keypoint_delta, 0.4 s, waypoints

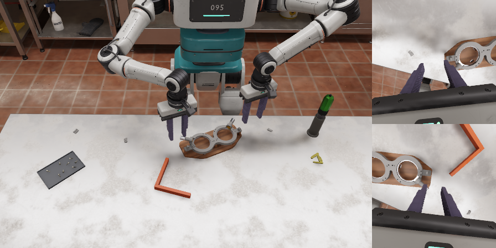R -29 895 753, -1 100 -1, -93 -2 -38, 40. L 264 897 846, 0 100 0, -91 0 -42, 57. Base. Camera 984, 0 74 67, 100 0 0

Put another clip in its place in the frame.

R345532529504499496500501510 L500500500500499500500499500 B500500500
